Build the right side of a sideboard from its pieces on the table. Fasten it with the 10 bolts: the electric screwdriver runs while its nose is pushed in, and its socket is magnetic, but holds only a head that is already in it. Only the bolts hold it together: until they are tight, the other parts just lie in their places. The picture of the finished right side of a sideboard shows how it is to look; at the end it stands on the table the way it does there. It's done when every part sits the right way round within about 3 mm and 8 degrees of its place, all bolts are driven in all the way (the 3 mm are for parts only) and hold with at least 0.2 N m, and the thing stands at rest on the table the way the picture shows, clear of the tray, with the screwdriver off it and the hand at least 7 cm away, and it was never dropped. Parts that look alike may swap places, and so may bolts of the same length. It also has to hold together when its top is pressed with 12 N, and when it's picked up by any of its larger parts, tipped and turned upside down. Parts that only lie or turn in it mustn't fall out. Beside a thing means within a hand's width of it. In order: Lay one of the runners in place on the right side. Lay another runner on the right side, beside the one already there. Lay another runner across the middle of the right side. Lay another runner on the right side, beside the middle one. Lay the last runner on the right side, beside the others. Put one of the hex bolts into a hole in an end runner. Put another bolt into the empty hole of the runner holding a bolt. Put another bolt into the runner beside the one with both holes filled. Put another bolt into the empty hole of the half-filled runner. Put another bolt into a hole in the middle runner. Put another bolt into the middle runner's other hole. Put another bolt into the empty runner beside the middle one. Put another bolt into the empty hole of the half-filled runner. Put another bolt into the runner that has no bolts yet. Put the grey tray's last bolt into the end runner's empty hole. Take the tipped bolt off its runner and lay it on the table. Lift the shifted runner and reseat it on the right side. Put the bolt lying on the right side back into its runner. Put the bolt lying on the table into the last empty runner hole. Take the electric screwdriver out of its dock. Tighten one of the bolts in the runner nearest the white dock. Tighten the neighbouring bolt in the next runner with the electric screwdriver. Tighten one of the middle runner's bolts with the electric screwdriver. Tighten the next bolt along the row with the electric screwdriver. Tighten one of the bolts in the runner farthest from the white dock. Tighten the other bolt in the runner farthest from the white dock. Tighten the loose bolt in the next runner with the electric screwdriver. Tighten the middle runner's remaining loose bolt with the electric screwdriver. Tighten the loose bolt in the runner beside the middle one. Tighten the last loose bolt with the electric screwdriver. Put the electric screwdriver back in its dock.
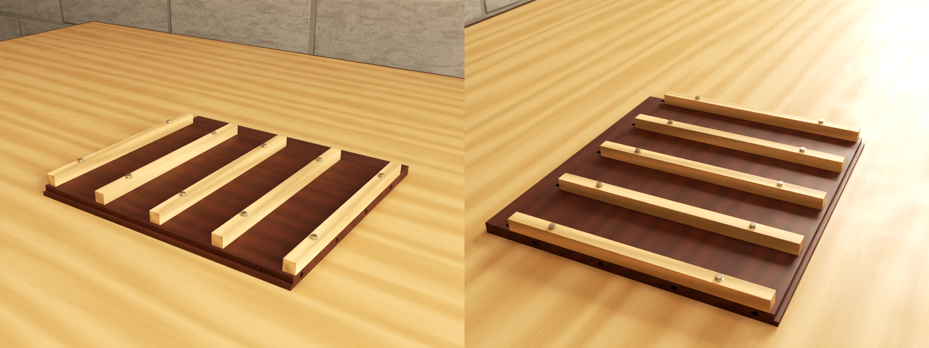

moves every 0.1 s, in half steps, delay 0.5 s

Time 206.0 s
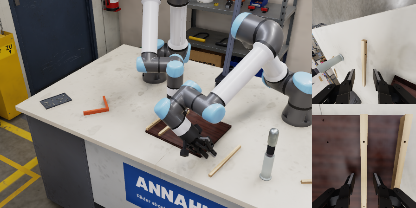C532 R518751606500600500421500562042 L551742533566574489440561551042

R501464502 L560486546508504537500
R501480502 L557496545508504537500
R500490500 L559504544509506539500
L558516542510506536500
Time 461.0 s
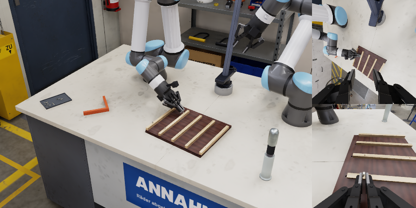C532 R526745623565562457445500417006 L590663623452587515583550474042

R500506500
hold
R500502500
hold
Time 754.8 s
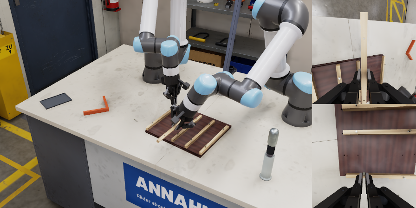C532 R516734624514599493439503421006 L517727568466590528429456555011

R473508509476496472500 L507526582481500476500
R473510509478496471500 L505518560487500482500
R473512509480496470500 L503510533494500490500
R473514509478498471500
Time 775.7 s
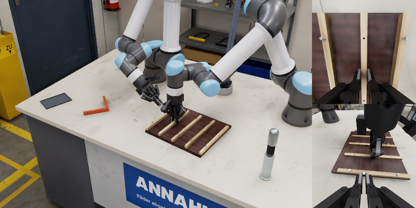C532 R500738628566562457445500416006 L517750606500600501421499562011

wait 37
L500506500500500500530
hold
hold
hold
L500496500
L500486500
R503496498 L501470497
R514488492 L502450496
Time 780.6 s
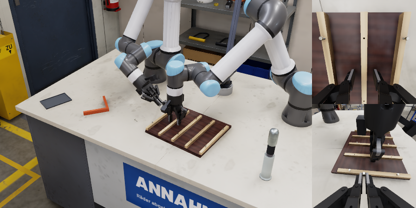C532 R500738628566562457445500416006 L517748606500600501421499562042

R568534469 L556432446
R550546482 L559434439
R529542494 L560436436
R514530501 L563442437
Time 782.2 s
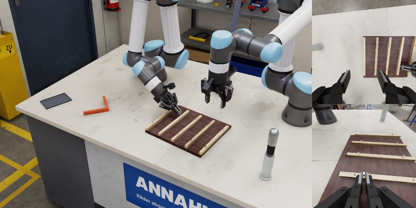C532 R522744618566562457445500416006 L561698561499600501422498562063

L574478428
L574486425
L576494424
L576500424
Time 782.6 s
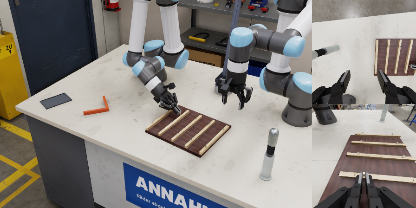C532 R522744618566562457445500416006 L576690545499600501421498562063

L568504434
L549506450
L529504466
L511502484
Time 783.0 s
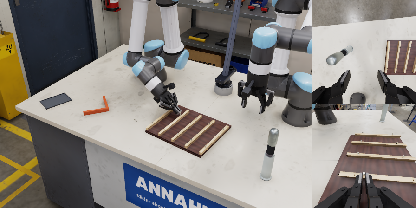C532 R522744618566562457445500416006 L592686529499600501421498562063

hold
hold
hold
hold
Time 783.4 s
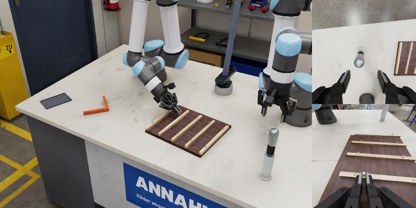C532 R522744618566562457445500416006 L605686517499600501421498562063

hold
hold
hold
hold
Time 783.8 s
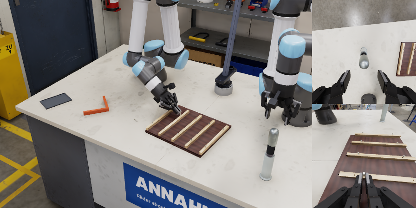C532 R522744618566562457445500416006 L605687516499600501421499562063

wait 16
R501500502
R503500505
R507500508
R512500512
R515500514
R516500516
R513502513
R510502508
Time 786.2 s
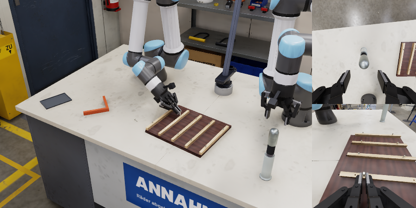C532 R522744619566562457445500416006 L605687516499600501421499562063

R506504506
R501506502
R500506500
R499506498
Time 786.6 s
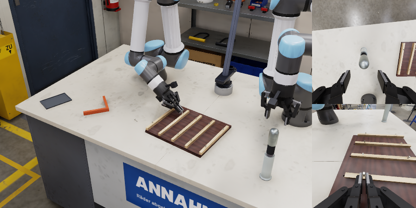C532 R525744622566562457445500416006 L605687516499600501421499562063

R500506500
R500506500
hold
R500506500
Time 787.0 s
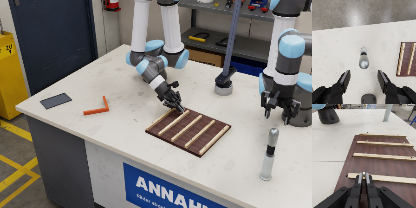C532 R526745623566562457445500416006 L605687516499600501421499562063

hold
hold
hold
hold
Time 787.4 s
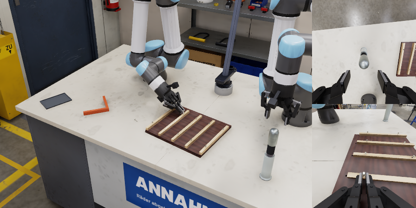C532 R526746623566562457445500416007 L605687516499600501421499562063

hold
hold
hold
hold
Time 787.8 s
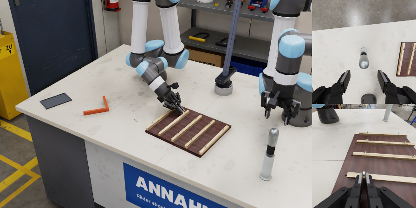C532 R526747623566562457445500416006 L605687516499600501421499562063

hold
hold
hold
hold
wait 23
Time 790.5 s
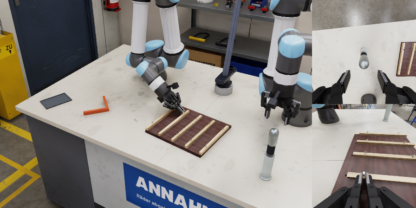C532 R526747623566562457445500416006 L605687516499600501421499562063

hold
hold
hold
hold
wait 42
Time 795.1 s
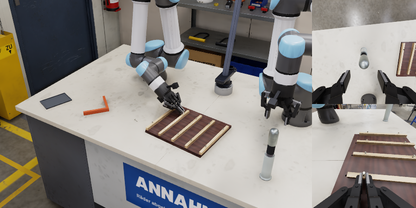C532 R526747623566562457445500416006 L605687516499600501421499562063

hold
hold
hold
hold
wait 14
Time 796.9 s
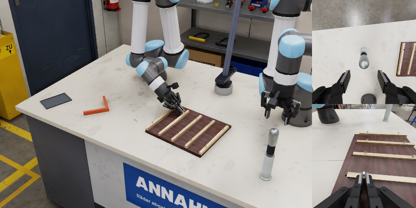C532 R526747623566562457445500416006 L605687516499600501421499562063

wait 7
R500500500
R500498500
hold
R501498502
R501500502
hold
R500502500
R500502500
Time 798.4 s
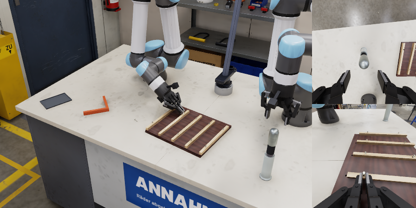C532 R526746623566562457445500416006 L605687516499600501421499562063

R500502500
hold
hold
hold
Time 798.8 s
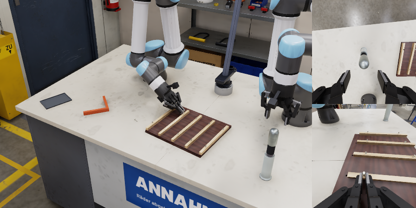C532 R527746623566562457445500416006 L605687516499600501421499562063

hold
hold
hold
hold
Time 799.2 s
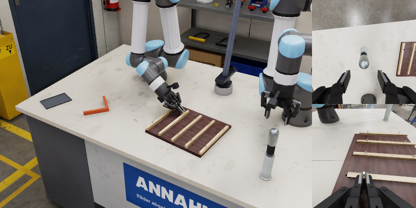C532 R527747623566562457445500416006 L605687516499600501421499562063

hold
hold
hold
hold
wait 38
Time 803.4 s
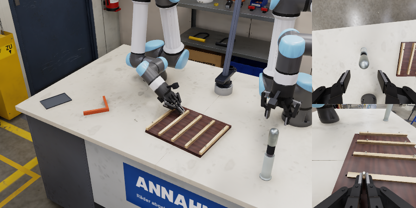C532 R527747623566562457445500416006 L605687516499600501421499562063

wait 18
R500500500500500500506
hold
hold
hold
hold
hold
hold
hold
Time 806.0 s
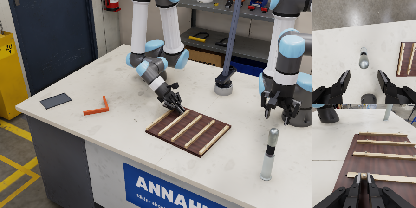C532 R527747623566562457445500416012 L605687516499600501421499562063

hold
hold
hold
hold
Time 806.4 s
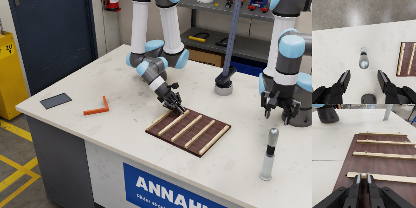C532 R527747623566562457445500416012 L605687516499600501421499562063

hold
hold
hold
hold
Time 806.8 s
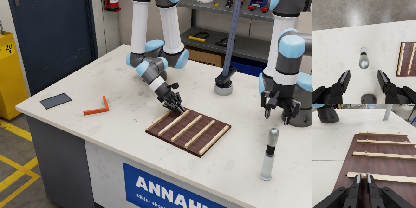C532 R527747623566562457445500416012 L605687516499600501421499562063

hold
hold
hold
hold
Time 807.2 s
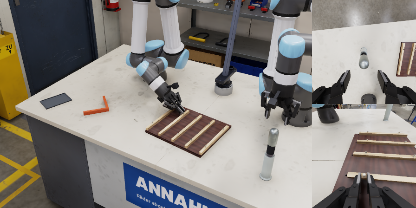C532 R527747623566562457445500416012 L605687516499600501421499562063

hold
hold
hold
hold
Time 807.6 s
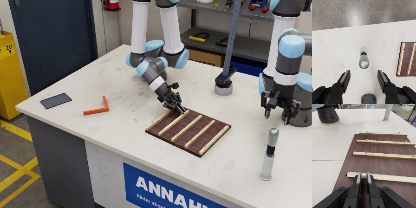C532 R527747623566562457445500416012 L605687516499600501421499562063

hold
hold
hold
hold
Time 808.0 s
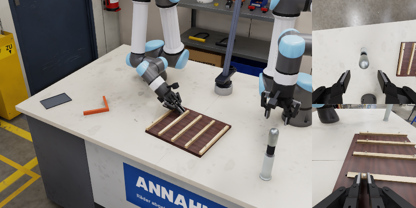C532 R527747623566562457445500416012 L605687516499600501421499562063

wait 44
R500498500
R495488503
R489478504498498501500
R481468507497492502500
R476464507494486506500
R477472504490478511500
R478484499488472514500
R476490495486468515500
R476490495486468515500
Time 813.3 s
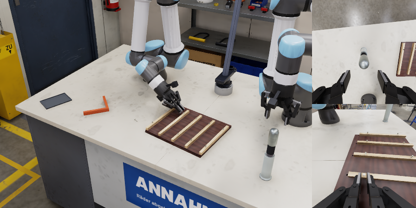C532 R525744624566562458447499415012 L605687516499600501421499562063

R476490495486468515500
R475492496486468515500
R476494495486468515500
R476496495486468515500
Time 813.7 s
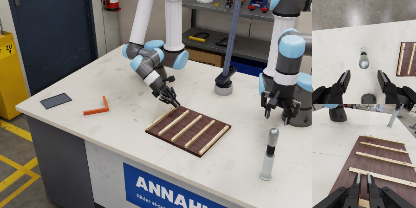C532 R520738624568564464462488408012 L605687516499600501421499562063

R476498495485468514500
R476498495485468514500
R476498495486468515500
R476498495484470516500
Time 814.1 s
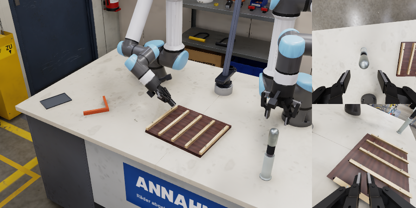C532 R514736624569568473487474404012 L605687516499600501421499562063

R476500495483470515500
R478500494485468514500
R478500494486468515500
R476498495486468515500
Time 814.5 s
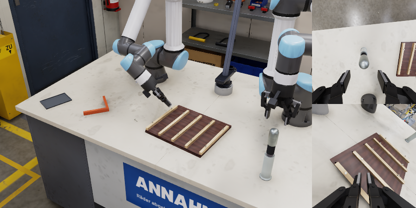C532 R509736623567572481514463408012 L605687516499600501421499562063

R476500495486468515500
R476502495485470514500
R475502494485470514500
R475502494486470515500
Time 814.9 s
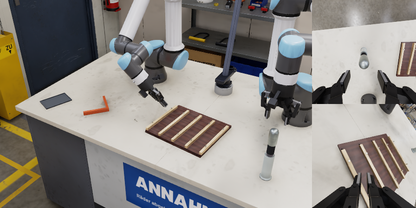C532 R504736621562577487539455420012 L605687516499600501421499562063

R476504495486470515500
R475504494483468515500
R476504495485468514500
R475502496486470515500
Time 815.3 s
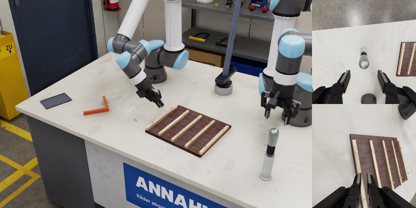C532 R499736621556582492561452437012 L605687516499600501421499562063

R475502496486470515500
R476502495483468515500
R478506494483468515500
R475506494486470515500
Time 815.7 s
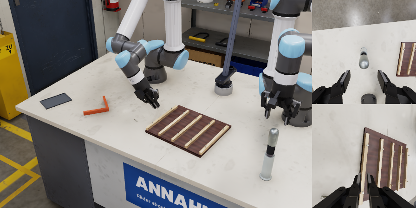C532 R493737619548587494579454460012 L605687516499600501421499562063

R475508494486470515500
R475508494483470515500
R476508495485470514500
R476508495486468515500
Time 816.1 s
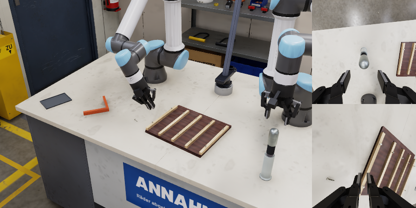C532 R488737619540591494590460486012 L605687516499600501421499562063

R475510494484468516500
R475510494483470515500
R476512495485470514500
R478512494486470515500
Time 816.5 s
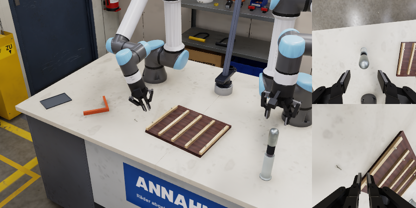C532 R483739617532594492594469512012 L605687516499600501421499562063

R478512494484470516500
R479512496485472514500
R485510498489480509500
R489506497492486507500
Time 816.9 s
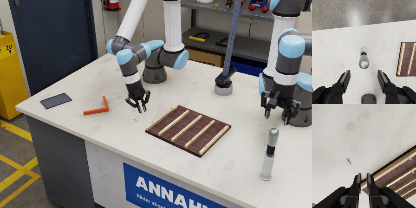C532 R477741616524596487591483537012 L605687516499600501421499562063

R495502499
hold
hold
hold
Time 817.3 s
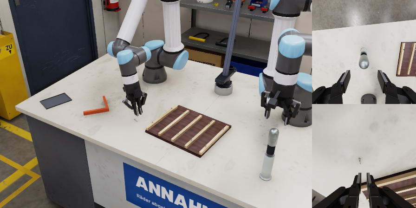C532 R473744615517597481582497557012 L605687516499600501421499562063

hold
hold
hold
hold
hold
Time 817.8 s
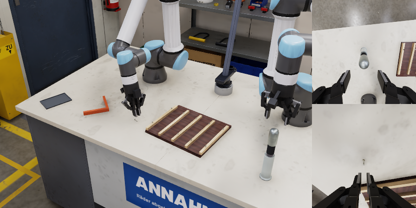C532 R472744615516597479579500561012 L605687516499600501421499562063

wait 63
R498504501496500498500
R498506504492498495500
R495512508487498489500
R492516510481498483500
R491522512478500483500
R491522512478500483500
R492520510483500487500
R493516504488500491500
